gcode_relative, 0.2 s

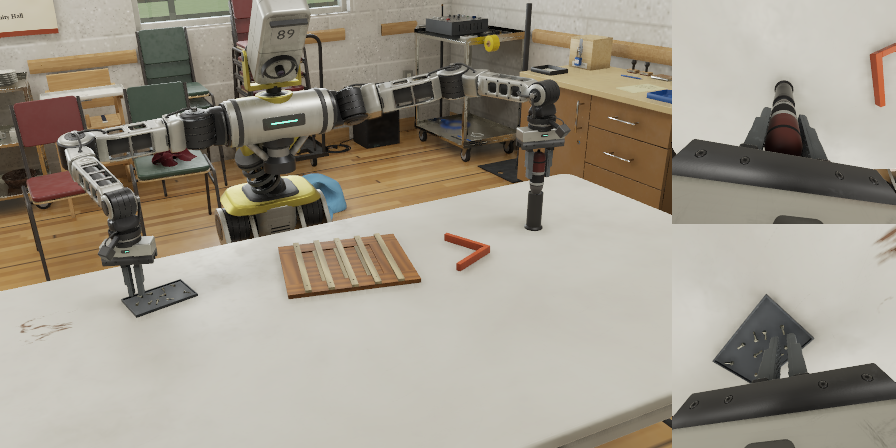R 354 -459 38, 0 0 -100, -36 -93 0, 10. L 442 573 157, 0 0 -100, -26 -97 0, 36. Base. Camera 1744 -518 734, -85 34 -39, 39 92 -5

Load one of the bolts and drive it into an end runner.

T1 G91 G1 X0.0 Y-0.2 Z-9.7 A0.0 B0.0 C0.4 S10.5
T2 G91 G1 X0.0 Y0.0 Z0.0 A0.0 B0.0 C0.0 S0.0
